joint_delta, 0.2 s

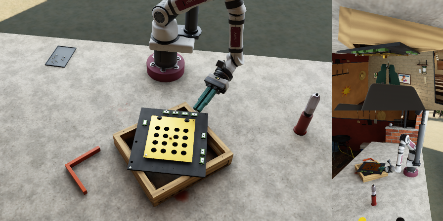R joints -66 48 124 -106 86 -28, 326 166 117, 81 -48 -32, 54 84 9, 6. Camera 1135 169 966, -67 -10 -73, -15 99 0

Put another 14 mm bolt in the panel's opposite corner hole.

R440514523467508473494
